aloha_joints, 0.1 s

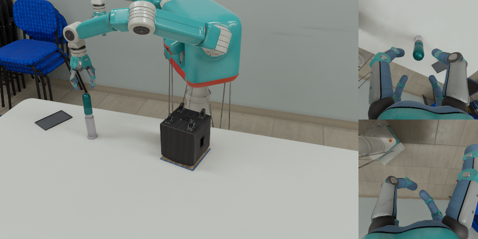R joints 67 80 -47 115 -80 101 -50, 400 -345 1060, 1 -1 -100, 19 -98 1, 11, tips 0 -12 111, 96 0 108, 0 12 111, -94 0 110. L joints 115 29 -116 65 -48 70 80, 555 108 1027, 1 1 -100, 79 61 1, 74, tips 0 44 124, 44 0 123, 0 -44 123, -44 0 123. Torso joints 455. Base. Camera 617 1463 1693, -28 -79 -55, -94 34 -1
[2.003, 0.513, -2.032, 1.127, -0.830, 1.227, 1.401, 0.59, 0.000, 0.044, 0.124, 0.044, 0.000, 0.123, 0.000, -0.044, 0.123, -0.044, 0.000, 0.123, 1.173, 1.391, -0.827, 2.007, -1.399, 1.755, -0.865, 0.09, 0.000, -0.012, 0.111, 0.096, 0.000, 0.108, 0.000, 0.012, 0.111, -0.094, 0.000, 0.110, 0.455, 0.000, 0.000, 0.000]

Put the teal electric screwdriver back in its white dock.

[2.007, 0.515, -2.030, 1.125, -0.828, 1.234, 1.399, 0.59, 0.000, 0.044, 0.124, 0.045, 0.000, 0.123, 0.000, -0.044, 0.123, -0.044, 0.000, 0.123, 1.173, 1.391, -0.826, 2.007, -1.399, 1.755, -0.865, 0.09, 0.000, -0.012, 0.111, 0.095, 0.000, 0.109, 0.000, 0.012, 0.111, -0.097, 0.000, 0.107, 0.455, 0.000, 0.000, 0.000]
